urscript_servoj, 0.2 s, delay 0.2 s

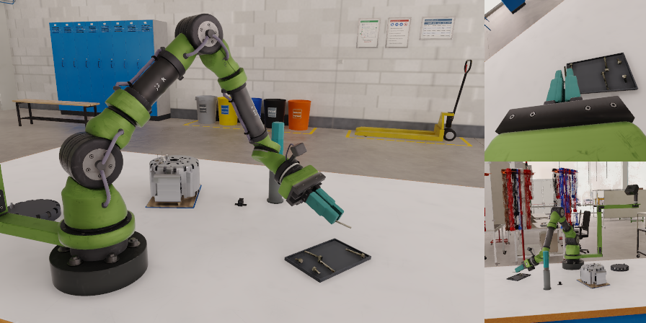R joints 32 41 -2 110 -102 70 -43, 251 -399 71, -37 -80 -47, -86 49 -16, 8. Camera -504 -452 383, 91 31 -26, 33 -94 1
servoj([0.5622, 0.7199, -0.0415, 1.9149, -1.7740, 1.2301, -0.7449])
rq_move(233)

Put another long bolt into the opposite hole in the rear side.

servoj([0.5509, 0.4810, -0.0165, 1.9049, -1.6475, 1.3134, -1.0334])
rq_move(254)
